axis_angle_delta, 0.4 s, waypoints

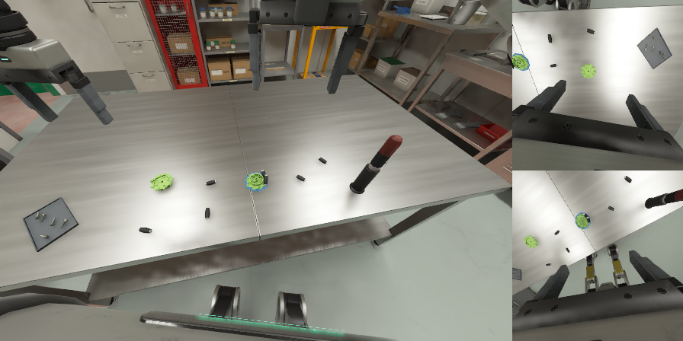R 403 -29 371, 0 1 -100, 0 -100 -1, 110. L 388 393 297, 0 1 -100, -1 100 1, 110. Base. Head 5 50. Camera 117 7 489, 64 6 -77, 9 -100 0

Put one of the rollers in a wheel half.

right position: 0.0 0.0 0.0
left position: -4.7 3.0 -3.0; rotation: 0.04 0.08 1.00 12.3
base: 0.0 0.0 0.0
